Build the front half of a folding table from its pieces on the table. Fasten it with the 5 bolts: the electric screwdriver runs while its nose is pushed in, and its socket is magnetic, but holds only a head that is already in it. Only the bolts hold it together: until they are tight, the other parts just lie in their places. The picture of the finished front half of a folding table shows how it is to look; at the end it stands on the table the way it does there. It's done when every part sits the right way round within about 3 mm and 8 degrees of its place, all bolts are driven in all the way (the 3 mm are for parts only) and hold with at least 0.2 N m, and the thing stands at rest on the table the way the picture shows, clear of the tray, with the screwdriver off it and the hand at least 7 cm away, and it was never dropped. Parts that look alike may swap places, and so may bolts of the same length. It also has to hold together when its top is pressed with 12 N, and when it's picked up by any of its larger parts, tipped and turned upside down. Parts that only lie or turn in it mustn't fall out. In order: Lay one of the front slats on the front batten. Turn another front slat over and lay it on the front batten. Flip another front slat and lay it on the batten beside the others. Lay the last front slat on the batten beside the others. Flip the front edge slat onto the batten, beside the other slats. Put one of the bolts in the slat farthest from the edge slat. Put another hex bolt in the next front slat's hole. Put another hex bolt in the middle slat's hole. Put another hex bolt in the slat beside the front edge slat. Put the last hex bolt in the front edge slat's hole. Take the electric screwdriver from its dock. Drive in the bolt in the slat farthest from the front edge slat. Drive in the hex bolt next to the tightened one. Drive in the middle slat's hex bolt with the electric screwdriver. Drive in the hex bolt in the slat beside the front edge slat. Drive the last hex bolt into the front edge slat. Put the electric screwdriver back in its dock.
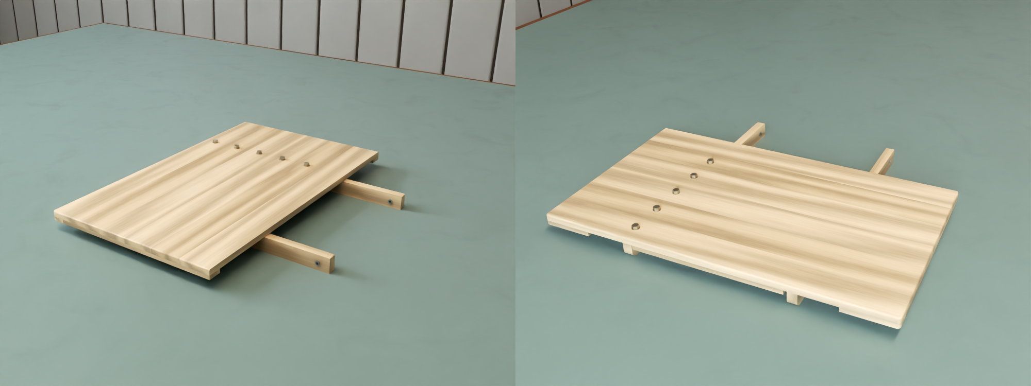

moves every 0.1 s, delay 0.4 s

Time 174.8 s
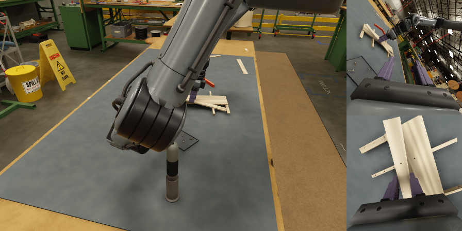C532 R524646518487599507527497596030e585525529 L503610431554501584559428463053e492549327

hold
hold
hold
hold
hold
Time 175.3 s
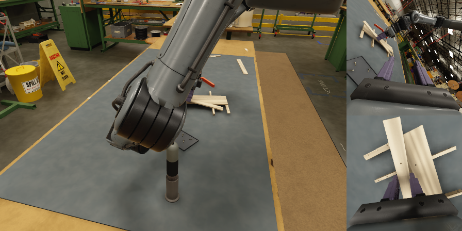C532 R521645519487599507527497596030e583525529 L503610431554501584559428463053e492549327

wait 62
R500498500
R501495499500499499500
R503491497500496497500
R505489494500493495500
R509488490499489493500
R512488488498486492500
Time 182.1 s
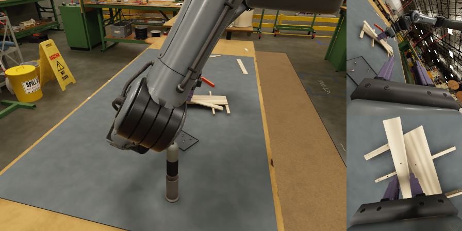C532 R521644519487599506527497596030e583524529 L503610431554501584559428463053e492549327

R510490490499489493500
R508494494499493495500
hold
R501500499500499499500
hold
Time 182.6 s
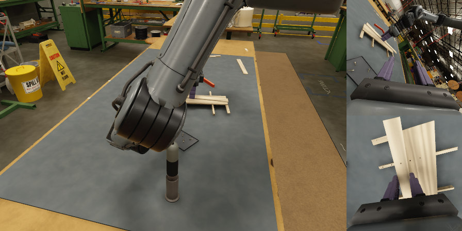C532 R526638514498600504507496600030e581521531 L503610431554501584559428463053e492549327

hold
hold
hold
hold
hold
